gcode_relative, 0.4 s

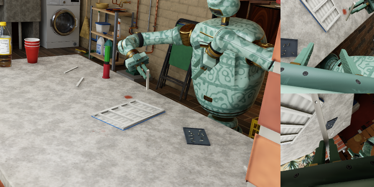R 483 -138 923, 0 86 -51, -90 22 38, 10. L 453 141 1023, 0 -61 -79, -64 -61 47, 65. Base. Camera 1552 1105 1415, -60 -72 -34, -78 61 9

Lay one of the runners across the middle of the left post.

T1 G91 G1 X-10.0 Y76.3 Z34.0 A18.1 B-16.1 C3.1 S0.0
T2 G91 G1 X8.0 Y-55.8 Z-36.5 A-22.5 B-21.9 C-11.0 S49.0
